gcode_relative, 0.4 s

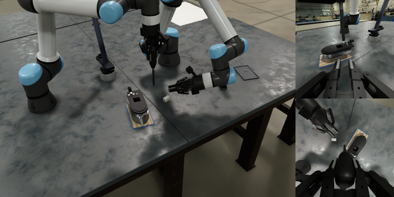R 412 97 314, 1 0 -100, 26 -96 1, 35. L 467 179 124, -54 -80 -26, -82 57 -5, 20. Camera 1306 -400 865, -70 36 -62, 49 87 -5

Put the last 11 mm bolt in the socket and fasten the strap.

T1 G91 G1 X-50.5 Y-64.4 Z-6.6 A0.0 B0.0 C0.0 S0.0
T2 G91 G1 X-22.4 Y0.5 Z-5.0 A11.3 B-21.0 C-3.7 S25.2
